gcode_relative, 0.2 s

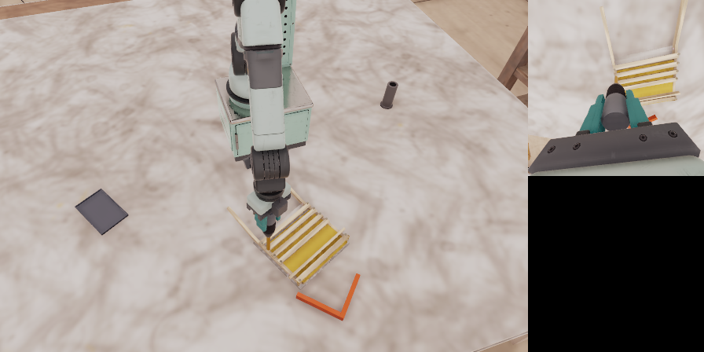R 415 -115 192, -1 0 -100, -42 91 1, 36. Camera 901 -280 1010, -59 19 -78, 30 95 0

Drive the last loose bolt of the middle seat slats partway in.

G91 G1 X-0.5 Y0.5 Z6.7 A0.0 B0.0 C0.0 S0.2
